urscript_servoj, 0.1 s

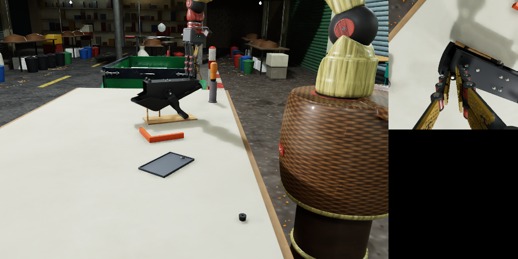R joints 44 24 26 78 5 50 -7, 511 -436 202, 6 4 -100, 64 76 7, 11. Torso joints 222. Base. Camera 461 969 400, 2 -95 -31, -100 -3 1
servoj([0.7681, 0.4204, 0.4624, 1.3633, 0.0954, 0.8755, -0.1272])
rq_move(234)
set_torso([0.222])
set_base([0.000, 0.000, 0.0000])

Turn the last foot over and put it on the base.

servoj([0.7681, 0.4181, 0.4610, 1.3636, 0.0952, 0.8787, -0.1267])
rq_move(215)
